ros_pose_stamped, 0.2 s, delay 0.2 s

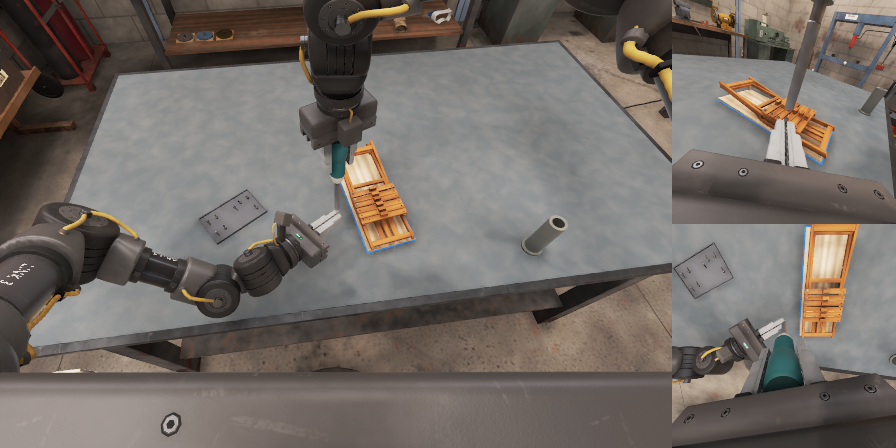R 511 -4 261, 1 0 -100, 50 -87 0, 35. L 505 3 83, 70 -69 -18, -71 -71 0, 2. Base. Head 0 58. Camera 120 0 676, 53 0 -85, 0 -100 0
right_pose: {position: {x: 0.5109, y: -0.0042, z: 0.2606}, orientation: {x: -0.966, y: -0.258, z: -0.006, w: 0.001}}
right_gripper: {position: 0.0345}
left_pose: {position: {x: 0.5050, y: 0.0033, z: 0.0832}, orientation: {x: 0.710, y: -0.293, z: 0.592, w: 0.244}}
left_gripper: {position: 0.0017}
base: {forward: 0.0000, left: 0.0000, turn_left: 0.000}
head: {pan: -0.002, tilt: 1.012}

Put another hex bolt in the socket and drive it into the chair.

right_pose: {position: {x: 0.5106, y: -0.0038, z: 0.2615}, orientation: {x: -0.966, y: -0.258, z: -0.006, w: 0.001}}
right_gripper: {position: 0.0000}
left_pose: {position: {x: 0.5050, y: 0.0035, z: 0.0882}, orientation: {x: 0.710, y: -0.293, z: 0.592, w: 0.244}}
left_gripper: {position: 0.0004}
